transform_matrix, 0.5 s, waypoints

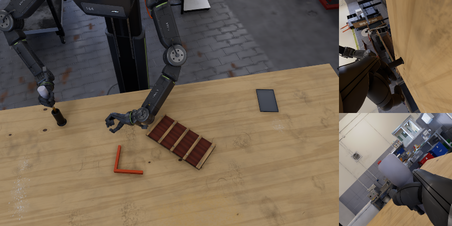R 510 -146 212, 35 93 7, 93 -36 12, 0, tips 29 54 87, 17 31 60, 5 30 60, -7 25 56, -18 24 55. L 543 79 92, 65 -63 -42, 71 70 6, 4, tips 15 -27 90, 15 -52 92, 5 -36 62, -9 -34 56, -18 -33 50. Base. Camera 1127 455 1200, -54 -8 -84, -16 99 1
right matrix: -0.139 0.925 0.353 0.510 -0.019 -0.359 0.933 -0.146 0.990 0.123 0.068 0.212; gripper: 0.000; thumb: 0.029 0.054 0.087; index: 0.017 0.031 0.060; middle: 0.005 0.030 0.060; ring: -0.007 0.025 0.056; little: -0.018 0.024 0.055
left matrix: -0.258 0.711 0.655 0.543 0.333 0.701 -0.630 0.079 -0.907 0.056 -0.417 0.092; gripper: 0.004; thumb: 0.015 -0.027 0.090; index: 0.015 -0.052 0.092; middle: 0.005 -0.036 0.062; ring: -0.009 -0.034 0.056; little: -0.018 -0.033 0.050
base: 0.000 0.000 0.000

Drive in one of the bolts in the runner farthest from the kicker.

right matrix: -0.137 0.916 0.378 0.479 -0.016 -0.384 0.923 -0.141 0.990 0.121 0.067 0.266; thumb: 0.028 0.065 0.079; index: 0.018 0.038 0.042; middle: 0.005 0.037 0.041; ring: -0.009 0.036 0.039; little: -0.019 0.033 0.038
left matrix: -0.258 0.710 0.655 0.542 0.333 0.702 -0.630 0.079 -0.907 0.055 -0.417 0.092; gripper: 0.005
